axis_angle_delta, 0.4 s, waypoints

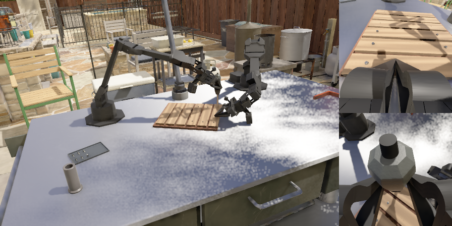R 287 98 133, 0 70 -71, 100 1 1, 31. L 393 28 32, -50 -65 -57, -79 61 0, 0. Camera 1384 -551 574, -86 29 -41, 35 93 -8

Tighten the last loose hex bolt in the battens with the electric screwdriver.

right rotation: -0.15 -0.56 0.81 0.1; gripper: 2.6
